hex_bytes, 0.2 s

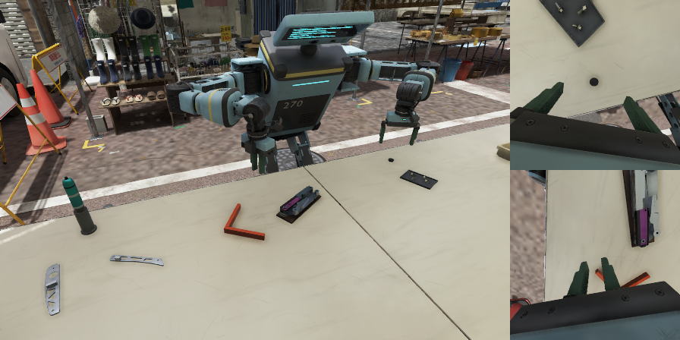R -4 521 859, 0 100 0, 72 0 -69, 24. L 579 552 1102, 0 100 0, -98 0 19, 110. Base. Camera 1413, -2 52 85, 100 3 0

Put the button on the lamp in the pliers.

800800800800800800C7C8067FC82680080081D412800800800
